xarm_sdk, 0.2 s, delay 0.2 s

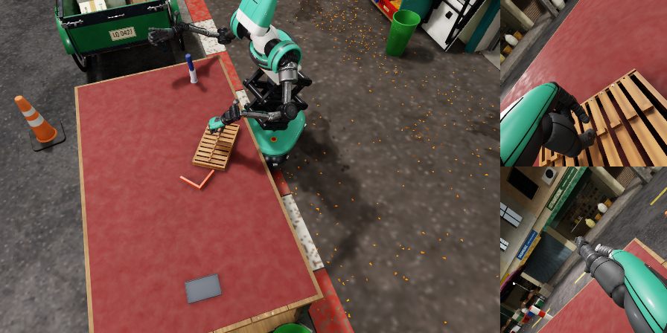R 608 -352 286, 64 76 4, 76 -64 3, 0, tips 64 96 80, 23 80 105, 5 84 111, -13 78 105, -32 68 91. L 596 294 92, 4 -5 -100, -69 72 -6, 3, tips 16 -32 123, 17 -57 123, 7 -43 72, -10 -40 64, -21 -39 58. Base. Camera 1102 1458 1579, -29 -48 -83, -84 54 -2
right.set_servo_cartesian([607.9, -352.3, 285.8, 42.1, -87.2, -172.3])
right.set_gripper_position(0)
right.move_thumb(64.4, 95.7, 79.9)
right.move_index(23.4, 80.2, 104.7)
right.move_middle(4.9, 84.1, 110.8)
right.move_ring(-13.1, 78.0, 105.3)
right.move_little(-31.8, 68.3, 91.0)
left.set_servo_cartesian([596.1, 294.5, 92.2, -176.6, -0.2, -135.9])
left.set_gripper_position(28)
left.move_thumb(15.9, -31.7, 122.9)
left.move_index(16.7, -56.6, 123.0)
left.move_middle(6.5, -43.2, 71.6)
left.move_ring(-10.0, -40.0, 63.6)
left.move_little(-21.4, -39.1, 57.5)
base.move(0.0, 0.0, 0.0)

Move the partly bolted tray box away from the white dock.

right.set_servo_cartesian([607.8, -352.3, 285.7, 41.9, -87.2, -172.0])
right.move_thumb(64.6, 96.0, 80.0)
right.move_index(22.9, 79.5, 105.1)
right.move_middle(4.9, 84.3, 110.9)
right.move_ring(-13.0, 78.1, 105.3)
left.set_servo_cartesian([596.0, 294.6, 92.8, -176.5, -0.1, -135.8])
left.set_gripper_position(97)
left.move_thumb(15.1, -28.0, 123.9)
left.move_index(15.3, -65.3, 124.9)
left.move_middle(6.4, -43.2, 74.8)
left.move_ring(-9.9, -40.9, 66.0)
left.move_little(-21.0, -39.1, 58.7)
